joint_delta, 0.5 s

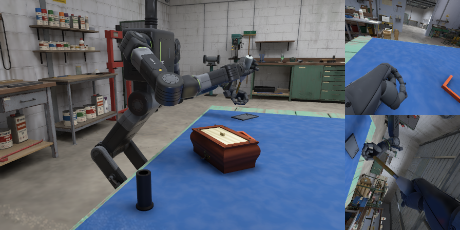R joints 55 34 -62 101 -44 16 35, 517 52 309, 79 61 -11, -56 78 29, 0, tips 18 66 115, 21 78 126, 5 42 121, -12 59 120, -28 64 108. L joints -2 21 13 114 55 -65 24, 435 239 102, 15 -70 -70, -98 -19 -1, 0, tips 18 -41 106, 19 -53 107, 6 -45 63, -10 -43 56, -22 -42 51. Torso joints 312. Base. Camera 592 -1248 401, -35 91 -24, 93 36 -1

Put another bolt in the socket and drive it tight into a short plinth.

R495384455423470453473500t501519487i500495500m501494497r500500500l500500500 L413383509550463641575501t502484489i504516488m500500500r500500500l500500500
